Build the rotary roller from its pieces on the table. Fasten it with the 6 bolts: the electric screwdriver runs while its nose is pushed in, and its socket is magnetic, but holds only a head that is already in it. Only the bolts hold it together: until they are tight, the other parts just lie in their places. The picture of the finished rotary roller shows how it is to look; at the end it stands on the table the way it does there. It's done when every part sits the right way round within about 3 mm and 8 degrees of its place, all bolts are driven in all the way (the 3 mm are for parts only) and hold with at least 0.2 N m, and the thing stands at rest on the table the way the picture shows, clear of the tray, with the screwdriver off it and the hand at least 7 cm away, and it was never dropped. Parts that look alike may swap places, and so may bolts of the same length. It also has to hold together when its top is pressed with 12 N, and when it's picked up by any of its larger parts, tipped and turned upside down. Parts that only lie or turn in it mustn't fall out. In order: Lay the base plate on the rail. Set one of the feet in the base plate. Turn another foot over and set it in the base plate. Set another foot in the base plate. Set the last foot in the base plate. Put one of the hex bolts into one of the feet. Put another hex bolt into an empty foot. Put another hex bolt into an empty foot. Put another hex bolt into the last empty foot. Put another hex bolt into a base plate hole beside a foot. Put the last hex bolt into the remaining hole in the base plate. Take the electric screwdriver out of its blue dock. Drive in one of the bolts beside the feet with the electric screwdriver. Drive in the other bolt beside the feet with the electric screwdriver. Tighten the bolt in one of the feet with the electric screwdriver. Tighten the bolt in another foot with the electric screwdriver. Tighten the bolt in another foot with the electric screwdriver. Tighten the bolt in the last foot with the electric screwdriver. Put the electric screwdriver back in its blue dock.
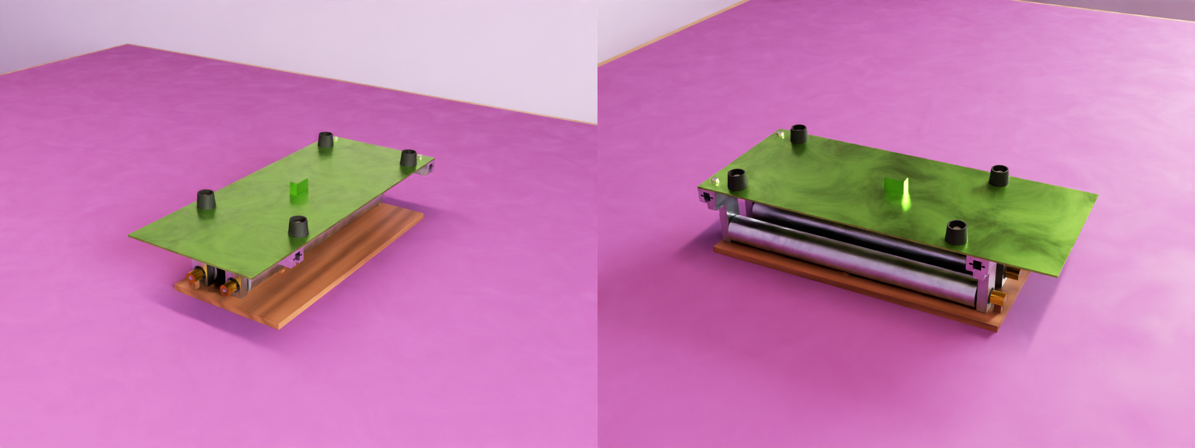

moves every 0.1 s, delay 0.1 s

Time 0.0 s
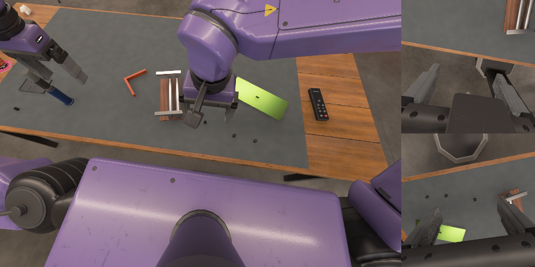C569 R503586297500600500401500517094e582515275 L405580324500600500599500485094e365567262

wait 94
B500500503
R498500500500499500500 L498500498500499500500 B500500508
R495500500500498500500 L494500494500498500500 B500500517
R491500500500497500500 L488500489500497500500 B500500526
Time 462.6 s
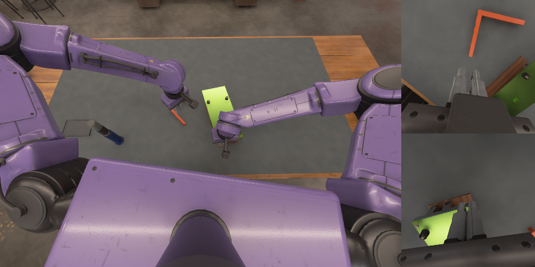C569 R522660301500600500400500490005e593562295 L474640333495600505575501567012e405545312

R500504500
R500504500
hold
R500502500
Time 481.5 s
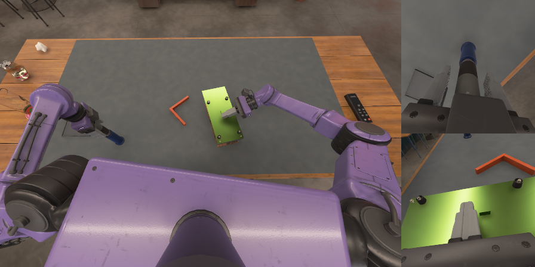C569 R526661335415548480478501597000e605595280 L393643311500600500537500407054e377603230

R500504499 L500501500500500500490
L500501500500500500490
L500501500500500500490
hold
hold
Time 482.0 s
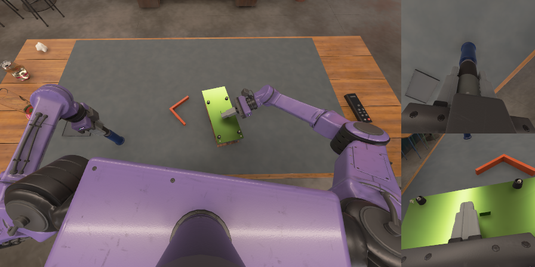C569 R526661335414547480478501597000e605595280 L393643312500600501537501407034e377603231

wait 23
L500500501
L500495501
L500487501
L500473501
L500460501
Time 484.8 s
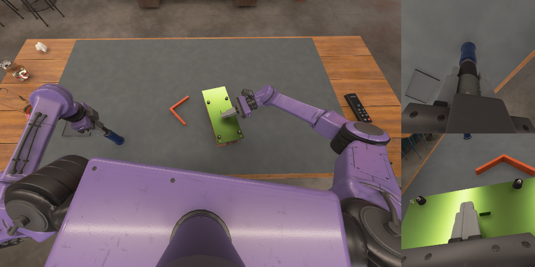C569 R526661335414547480478501597000e606595280 L393642312500600501537501407034e376602231

L500448501
L500442501e484469511
L502439501
L506438501
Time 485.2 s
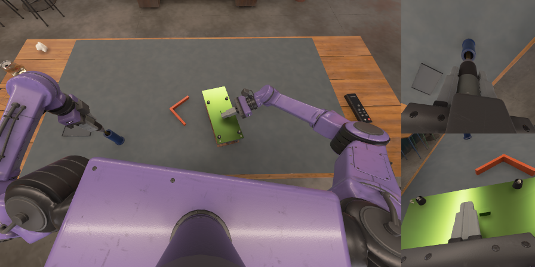C569 R526661335414548480478501597000e605595280 L392629312500600501537501407034e372594233

L516440501
L527443501
L541451499
L553459498
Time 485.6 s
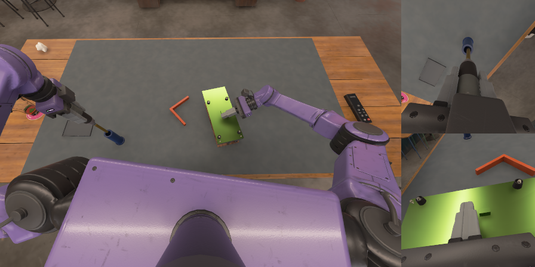C569 R526662335414548480478501597000e605595280 L396611312500600501537501407034e368584238

L561467496
L566474496
L569480496
L571486496
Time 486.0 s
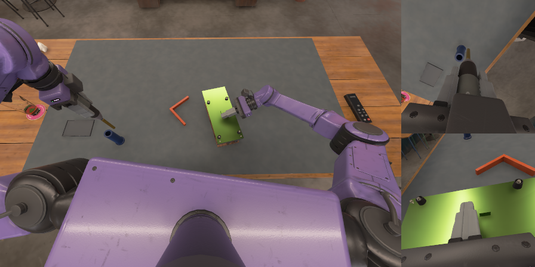C569 R526662335414548480478501597000e605595280 L412599310499600501537501407034e365574248

L573490497
L574493497
L574494497
L573495496
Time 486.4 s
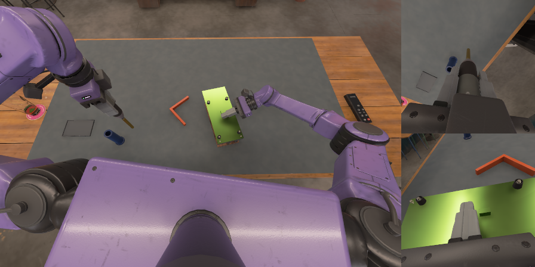C569 R526662335414548480478501597000e605595280 L434596309499600500537501407034e366566267

L573496497
L572498497
L572501497
L572503497e555476559
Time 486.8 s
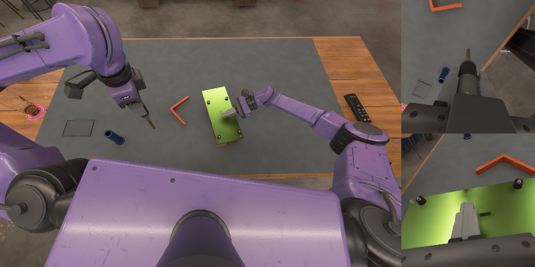C569 R526662335414548480478501597000e605595280 L455595308499600500537501407034e376555288

L573505496
L574507496
L575509497e571488546
L575512497
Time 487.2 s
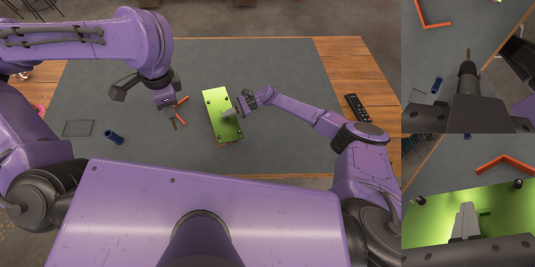C569 R526661335414547480478501597000e605595280 L477596306499600500537501407034e394547306

L574515497
L572519496e572502527
L568525497
L563531497
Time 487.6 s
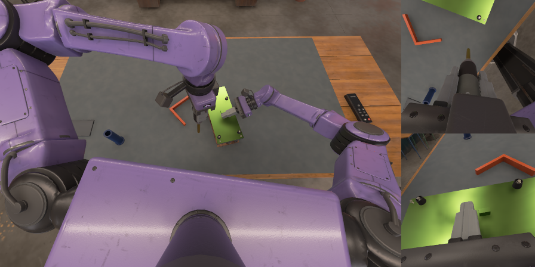C569 R526661335414547480478501597000e605595280 L499600305499600500537501407034e417545317

L553538498e554522513
L541541498
L527536498
L516528499
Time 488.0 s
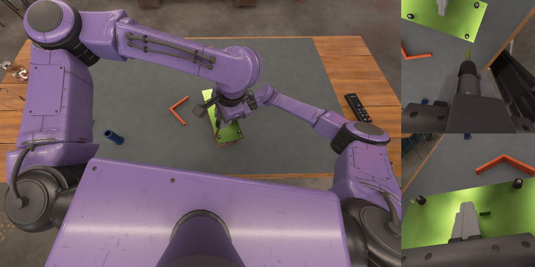C569 R525661335414547480478501597000e605595280 L516610304499600500537501407034e435550321

hold
L503508501
hold
hold
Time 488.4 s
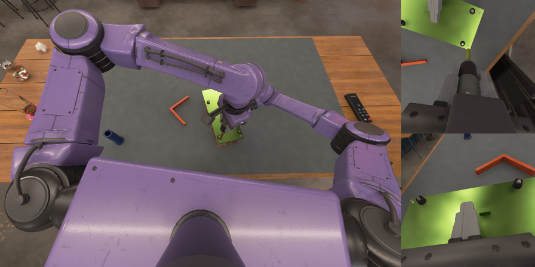C569 R526661335414547480478501597000e605595280 L520617303500600500537501407034e440554322

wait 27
L500501501
L501505501
L501509501
L502511501
